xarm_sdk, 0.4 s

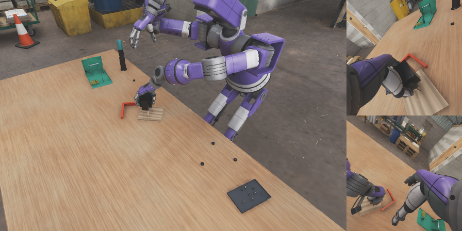R 472 -222 383, 0 1 -100, 100 0 0, 96, tips 15 -12 123, 21 106 124, 4 106 125, -13 107 122. L 530 -150 83, -2 2 -100, -71 71 2, 60, tips 18 -14 125, 20 -90 128, 4 -88 125, -13 -88 122. Base. Camera 1012 751 845, -45 -61 -65, -80 59 0
right.set_servo_cartesian([472.2, -221.9, 383.0, -180.0, -0.3, 90.3])
right.set_gripper_position(850)
right.move_thumb(14.9, -12.0, 123.1)
right.move_index(21.1, 105.6, 124.2)
right.move_middle(3.9, 106.2, 125.3)
right.move_ring(-12.6, 106.7, 121.6)
left.set_servo_cartesian([530.0, -149.7, 83.3, 178.6, -0.1, -135.1])
left.set_gripper_position(531)
left.move_thumb(17.9, -14.1, 124.7)
left.move_index(20.3, -90.3, 127.6)
left.move_middle(4.1, -88.0, 125.2)
left.move_ring(-12.6, -87.8, 121.8)
base.move(0.0, 0.0, 0.0)

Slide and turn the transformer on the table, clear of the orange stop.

right.set_servo_cartesian([470.8, -219.9, 384.0, -180.1, -0.2, 90.3])
left.set_servo_cartesian([536.9, -109.1, 94.9, 179.4, -0.1, -123.4])
left.set_gripper_position(398)
left.move_thumb(15.9, -52.5, 112.8)
left.move_index(20.3, -75.3, 128.6)
left.move_middle(4.2, -66.4, 121.2)
left.move_ring(-12.6, -81.1, 121.8)
base.move(-0.2, 0.3, 0.1)
